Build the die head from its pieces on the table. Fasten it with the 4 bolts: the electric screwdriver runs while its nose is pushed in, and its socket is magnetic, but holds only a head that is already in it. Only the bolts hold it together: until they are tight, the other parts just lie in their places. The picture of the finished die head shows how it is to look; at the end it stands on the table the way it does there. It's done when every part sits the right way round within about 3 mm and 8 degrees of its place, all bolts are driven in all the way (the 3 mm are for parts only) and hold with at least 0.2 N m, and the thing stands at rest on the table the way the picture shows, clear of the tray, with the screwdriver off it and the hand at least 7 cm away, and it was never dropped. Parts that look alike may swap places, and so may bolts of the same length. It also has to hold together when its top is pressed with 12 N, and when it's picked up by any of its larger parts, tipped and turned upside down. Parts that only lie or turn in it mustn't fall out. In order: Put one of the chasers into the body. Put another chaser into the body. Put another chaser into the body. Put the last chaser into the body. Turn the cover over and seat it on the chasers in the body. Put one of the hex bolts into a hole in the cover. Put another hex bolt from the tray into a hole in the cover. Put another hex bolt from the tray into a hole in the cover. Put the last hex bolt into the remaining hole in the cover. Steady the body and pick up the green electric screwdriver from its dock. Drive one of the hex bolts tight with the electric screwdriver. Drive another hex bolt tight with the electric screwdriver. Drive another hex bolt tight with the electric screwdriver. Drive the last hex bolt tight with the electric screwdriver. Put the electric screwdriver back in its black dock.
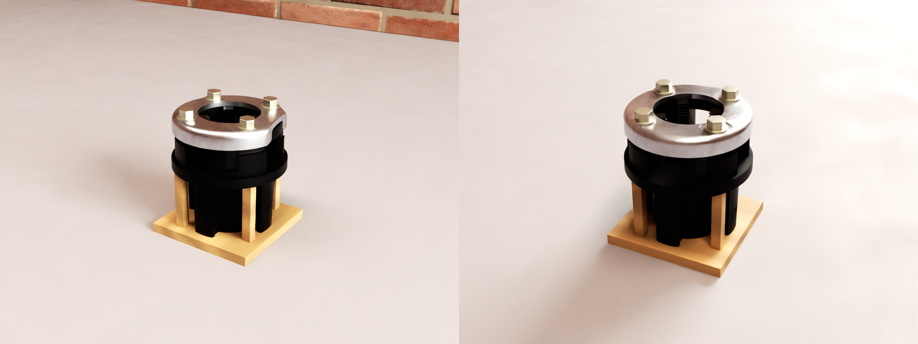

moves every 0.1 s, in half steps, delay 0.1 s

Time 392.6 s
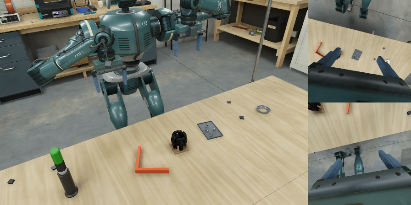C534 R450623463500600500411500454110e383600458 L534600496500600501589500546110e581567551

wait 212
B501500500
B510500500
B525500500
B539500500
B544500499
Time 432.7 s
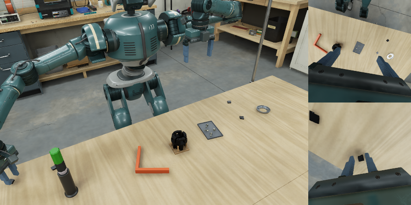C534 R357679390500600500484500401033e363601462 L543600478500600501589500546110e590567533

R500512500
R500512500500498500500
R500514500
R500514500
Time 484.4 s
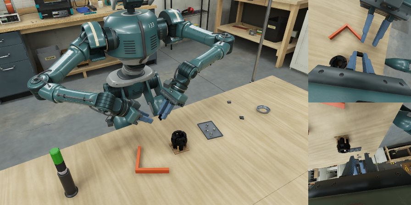C534 R487647437565568534453501588030e382608448 L507648436455585474440493580018e577594509

R449516499462480545500 L595532456525450463500
R448522502456478552500 L577536466518458471500
R448520502459476552500 L550538476510472480500
R450518501463476554500 L523534490504486489500
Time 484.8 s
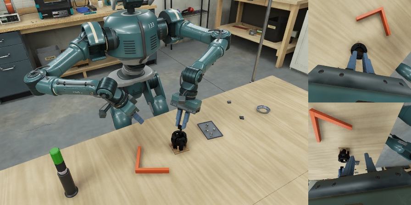C534 R477650437535592518439507579030e386602444 L525656428484596479417498555018e571591503

R456514499468478550500 L506526498
R470508500477484536500
R481504502487490523500 L499504498
R491504502496496511500
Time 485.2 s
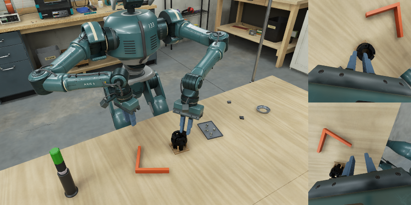C534 R469652437503600501428502569030e392601441 L526660428488597479415500552018e570592502

R497502500
hold
hold
hold
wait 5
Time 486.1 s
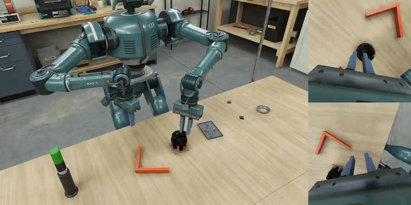C534 R468652437501600501427500568030e393601441 L526660427488597479415500552018e570592502

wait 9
L500502500
L500504497
L500506497
L499508498500502503500
L498508501
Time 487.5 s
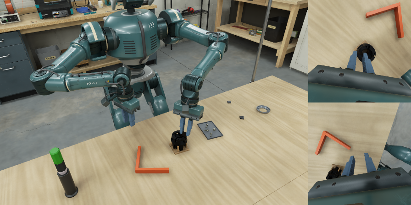C534 R468652437501600501427500568030e393601441 L526661427487597479415500553018e570593502

L500506500
L501504502
hold
L501504502502500499500
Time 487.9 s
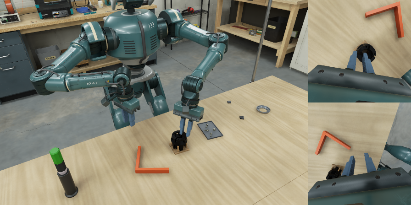C534 R468652437501600501427500568030e393601441 L526662427486597479415499553018e570594502

L501504502
L501504502506500495500
R500500500 L501504502511500494500
L500504500514500492500
